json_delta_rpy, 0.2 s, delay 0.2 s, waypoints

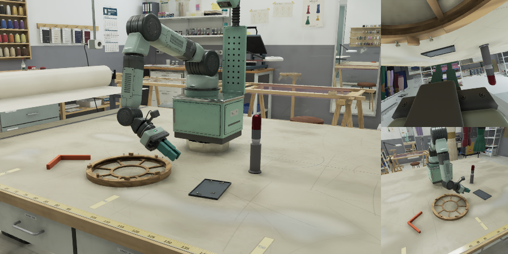R 424 109 88, -4 85 -53, -100 -3 2, 14. Camera 1460 827 465, -83 -52 -22, -53 85 0

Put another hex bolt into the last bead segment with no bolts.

{"arm": {"position": {"x": -12.8, "y": 39.2, "z": 0.0}, "rotation": {"roll": -17.4, "pitch": 1.6, "yaw": 4.4}}}
